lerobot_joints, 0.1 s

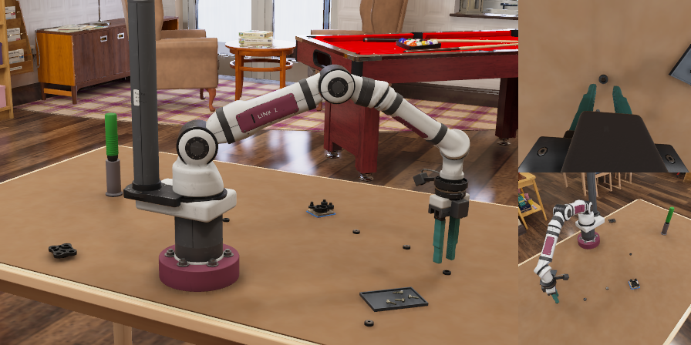R joints 60 61 63 -18 67 41, 265 -452 40, 0 1 -100, -87 49 1, 27. Camera -1351 -843 701, 85 44 -28, 46 -89 1
{"j1.pos": 59.8, "j2.pos": 60.6, "j3.pos": 62.6, "j4.pos": -17.9, "j5.pos": 67.2, "j6.pos": 41.0, "grip.pos": 34}

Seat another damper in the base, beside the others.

{"j1.pos": 60.3, "j2.pos": 62.5, "j3.pos": 61.6, "j4.pos": -17.6, "j5.pos": 65.4, "j6.pos": 41.9, "grip.pos": 34}
